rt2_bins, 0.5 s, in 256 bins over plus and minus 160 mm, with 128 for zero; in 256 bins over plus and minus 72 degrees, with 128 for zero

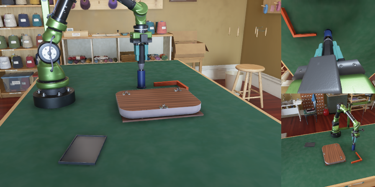R 398 130 151, 0 -1 -100, -98 -21 0, 32. Camera 200 -1078 375, 15 94 -32, 99 -16 -1

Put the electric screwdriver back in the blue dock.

0 128 128 120 128 128 128 252
